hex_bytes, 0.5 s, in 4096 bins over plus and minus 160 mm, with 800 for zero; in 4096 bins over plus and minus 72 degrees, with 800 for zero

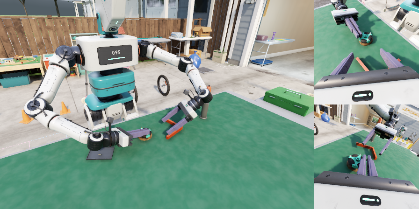R -45 530 668, 78 24 58, 62 -20 -75, 6. L 64 527 720, -75 64 -15, -19 0 98, 103. Base. Camera 583, 1 48 88, 100 -2 0

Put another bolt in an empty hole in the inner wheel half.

7E87F3807800800800F32800800800800800800316800800800
